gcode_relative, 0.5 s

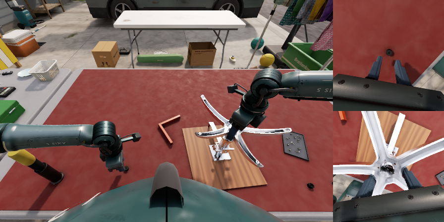R 408 -250 189, 0 1 -100, 62 -78 -1, 63. L 344 178 59, 0 -1 -100, -97 -25 0, 32. Base. Head 0 47. Camera 109 0 618, 68 0 -73, 0 -100 0

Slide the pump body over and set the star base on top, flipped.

T1 G91 G1 X1.0 Y-0.9 Z-34.5 A0.0 B0.0 C0.0 S53.8
